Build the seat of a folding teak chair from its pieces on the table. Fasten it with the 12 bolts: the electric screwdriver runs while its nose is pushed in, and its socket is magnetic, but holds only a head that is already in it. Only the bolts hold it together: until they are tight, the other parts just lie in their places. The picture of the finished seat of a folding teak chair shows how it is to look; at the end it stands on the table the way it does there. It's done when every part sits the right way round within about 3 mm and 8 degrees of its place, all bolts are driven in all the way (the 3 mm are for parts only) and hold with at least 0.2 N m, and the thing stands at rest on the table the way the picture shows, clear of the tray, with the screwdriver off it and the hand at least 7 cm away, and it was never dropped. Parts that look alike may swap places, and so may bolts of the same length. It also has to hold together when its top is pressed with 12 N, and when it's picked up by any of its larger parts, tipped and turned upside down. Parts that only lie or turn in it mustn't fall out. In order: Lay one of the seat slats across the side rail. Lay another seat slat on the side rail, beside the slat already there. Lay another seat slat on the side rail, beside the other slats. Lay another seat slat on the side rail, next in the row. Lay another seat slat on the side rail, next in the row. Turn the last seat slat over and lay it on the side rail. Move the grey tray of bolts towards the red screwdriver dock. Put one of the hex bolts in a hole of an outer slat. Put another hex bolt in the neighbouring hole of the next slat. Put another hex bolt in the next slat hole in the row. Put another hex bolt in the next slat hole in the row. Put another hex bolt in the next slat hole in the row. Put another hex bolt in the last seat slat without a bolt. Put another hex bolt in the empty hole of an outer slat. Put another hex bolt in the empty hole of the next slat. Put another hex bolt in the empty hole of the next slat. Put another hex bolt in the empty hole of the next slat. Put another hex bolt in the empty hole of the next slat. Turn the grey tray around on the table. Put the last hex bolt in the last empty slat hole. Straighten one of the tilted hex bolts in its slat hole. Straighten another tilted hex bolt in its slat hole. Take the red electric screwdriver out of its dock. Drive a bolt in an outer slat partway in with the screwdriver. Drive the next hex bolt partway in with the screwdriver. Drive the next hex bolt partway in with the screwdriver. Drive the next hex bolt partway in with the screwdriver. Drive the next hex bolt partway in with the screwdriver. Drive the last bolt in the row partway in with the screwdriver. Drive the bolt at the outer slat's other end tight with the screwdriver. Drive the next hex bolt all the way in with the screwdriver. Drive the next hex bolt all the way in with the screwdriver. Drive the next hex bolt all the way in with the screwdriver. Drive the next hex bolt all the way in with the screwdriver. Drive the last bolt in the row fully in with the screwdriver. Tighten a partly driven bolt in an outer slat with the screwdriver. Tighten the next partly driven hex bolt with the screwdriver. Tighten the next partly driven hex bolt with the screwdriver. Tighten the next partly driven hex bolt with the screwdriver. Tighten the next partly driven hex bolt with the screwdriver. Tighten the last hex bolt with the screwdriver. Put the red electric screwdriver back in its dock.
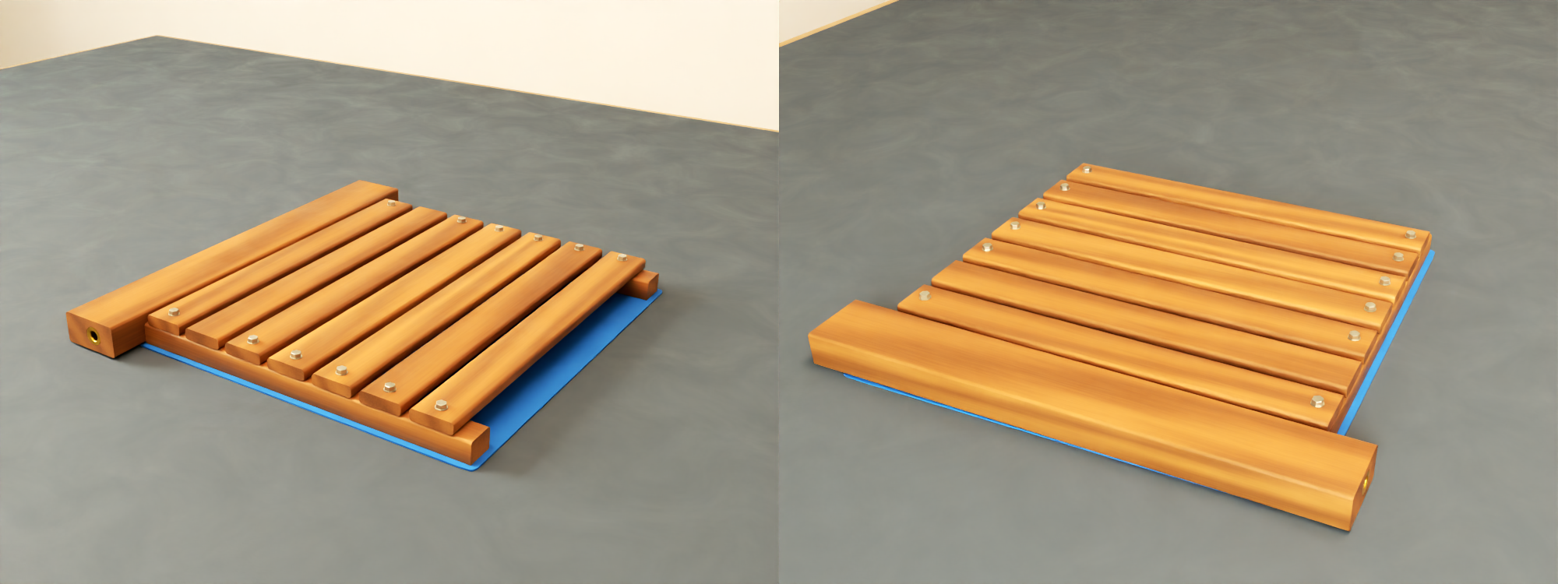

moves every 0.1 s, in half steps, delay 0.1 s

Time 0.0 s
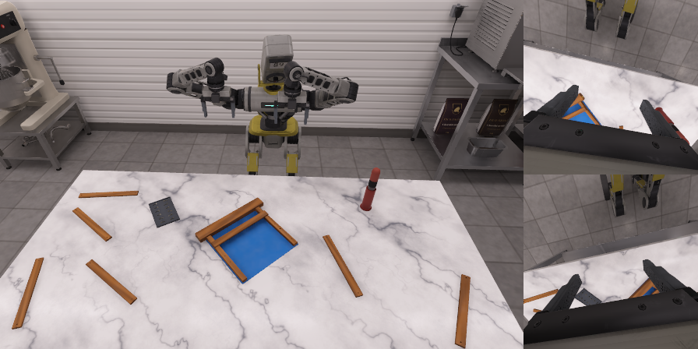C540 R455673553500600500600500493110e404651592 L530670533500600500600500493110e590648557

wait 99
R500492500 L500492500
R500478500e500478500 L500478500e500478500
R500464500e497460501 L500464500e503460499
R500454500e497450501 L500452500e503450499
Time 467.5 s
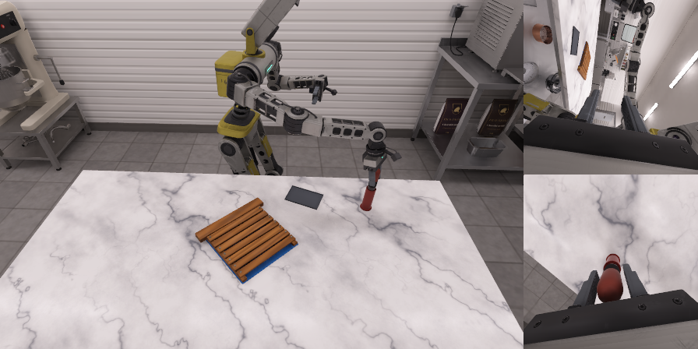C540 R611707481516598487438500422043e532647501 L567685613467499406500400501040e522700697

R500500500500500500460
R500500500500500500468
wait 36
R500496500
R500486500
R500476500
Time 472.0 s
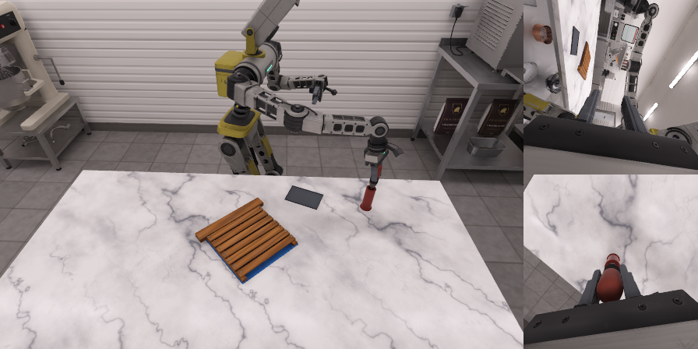C540 R611700481516598487438500422032e532644500 L567685613467499406500400501040e522700697

R499422502
R501422503
R501422503
R487428499
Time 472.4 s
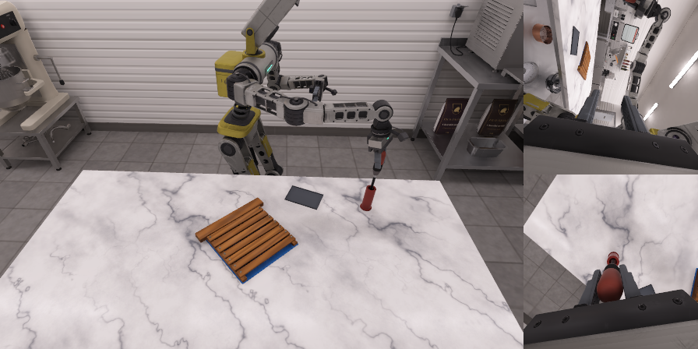C540 R611684481516598487438500422032e532636500 L567685613467499406500400501040e522700697

R461444499
R434466497500504500500
R414486494500512500500
R405502493502522501500
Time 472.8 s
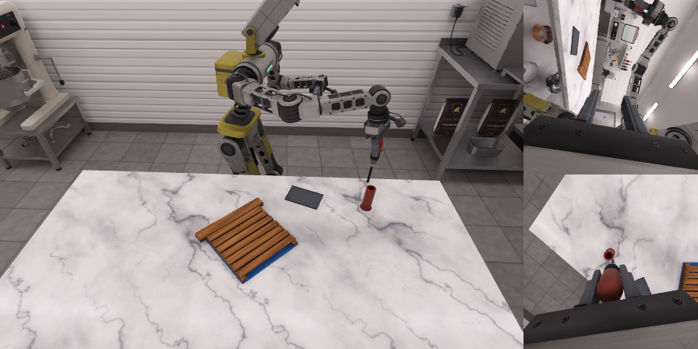C540 R603672481516598486437499422032e524632493 L567685613467499406500400501040e522700697

R404514492502532501500
R404520492502540501500
R399522493502544501500
R398522495502544501500
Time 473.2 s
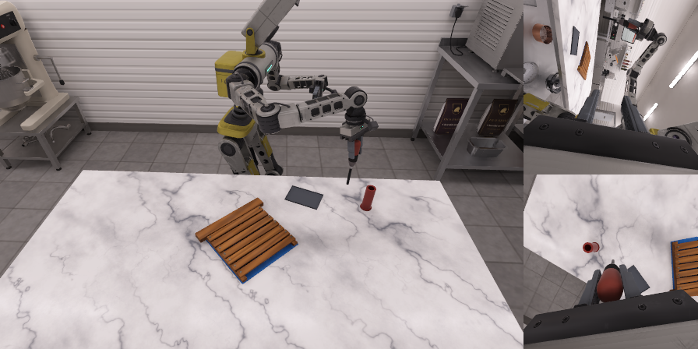C540 R582674479513598483421500439032e505635482 L567685613467499406500400501040e522700697

R399524493501544503500
R399522493499544502500
R398520495500544500500
R398520496502546501500
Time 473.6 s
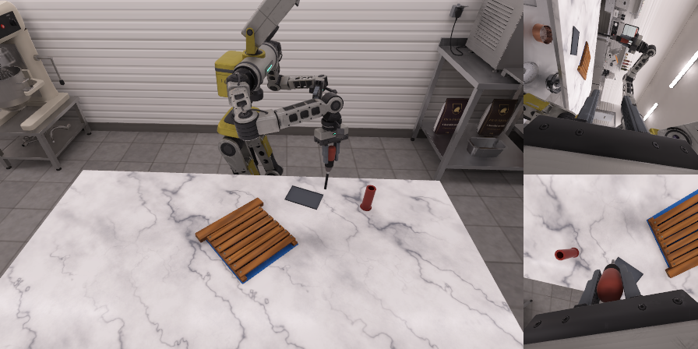C540 R560679478507598480405500468032e486637477 L567685613467499406500400501040e522700697

R399520499502546501500
R400522500502544501500
R401522498502544501500
R402522496499544502500
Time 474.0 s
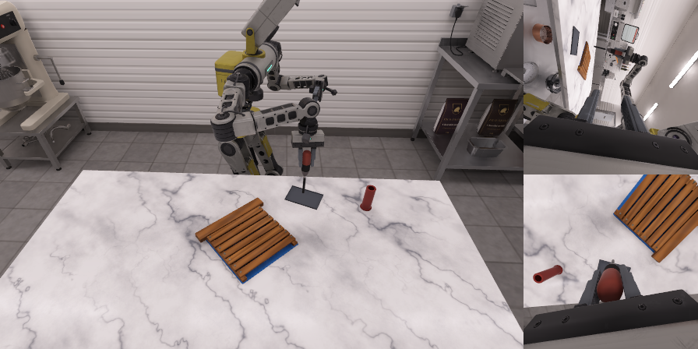C540 R538683477500598479400501501032e467638477 L567685613467499406500400501040e522700697

R402520496499544502500
R402518496502544501500
R402520496502544501500e416496536
R406520496500542500500 Le500500500
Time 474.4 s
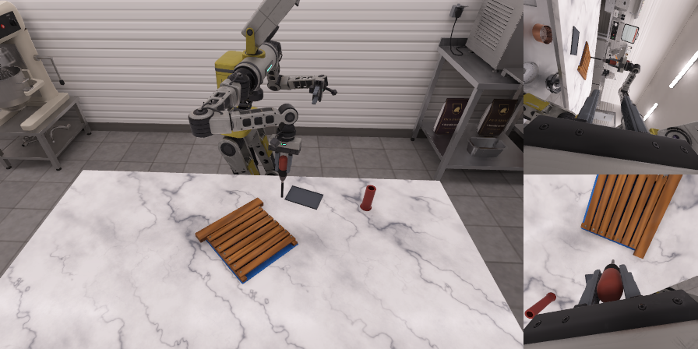C540 R516688477493598481406500534032e448636482 L567685613467499406500400501040e522700697

R416518498499538502500e431496541
R434518498499530502500 Le498494499
R460522498502518501500e469504522
R480522500500508500500 Le496492498
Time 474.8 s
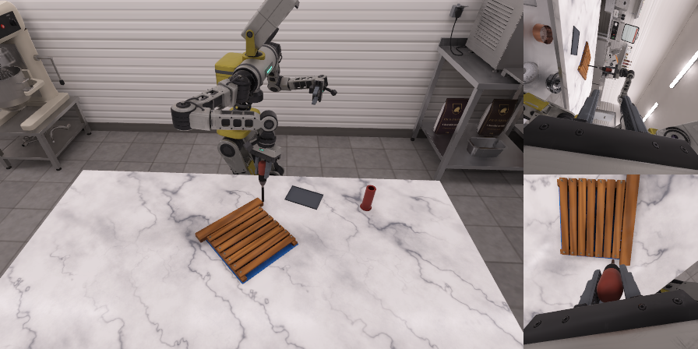C540 R498693476488598483420500559032e433634491 L567685613467499406500400501040e522701697

R491524501e495510502
R497518501
hold
R500500500
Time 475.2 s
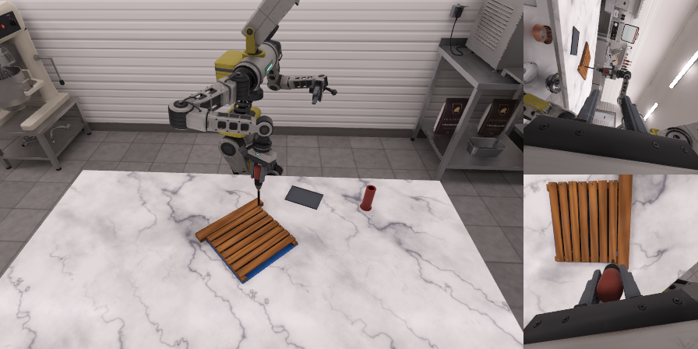C540 R495698476487598484422500562032e431635492 L567685613467499406500400501040e521699696

R500498500
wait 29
R502500501
R504506500
R505510498
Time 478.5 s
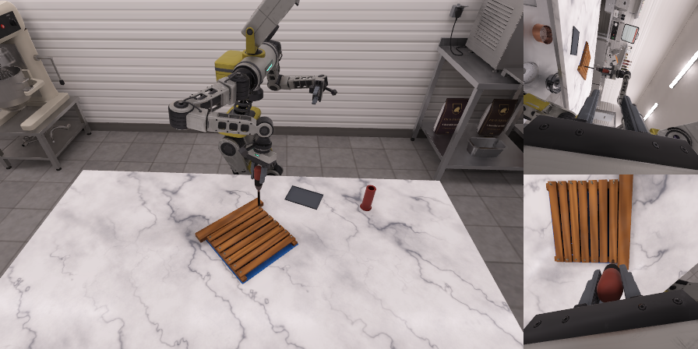C540 R495698476487598484422500562032e431635492 L567685613467499406500400501040e521699696

R503508499
R502504501
R500504500
R500504500
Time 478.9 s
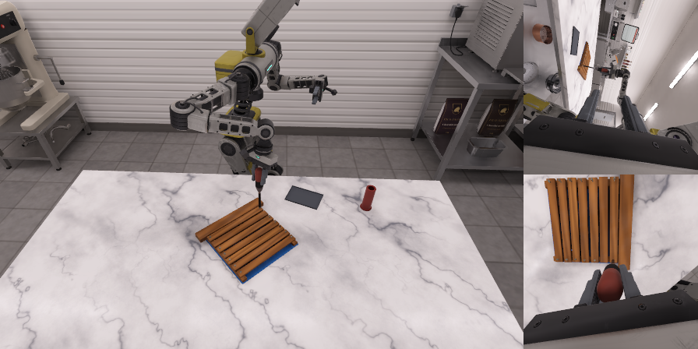C540 R496700476487598484422500562032e432635491 L567685613467499406500400501040e521699696

R500506500
hold
hold
hold
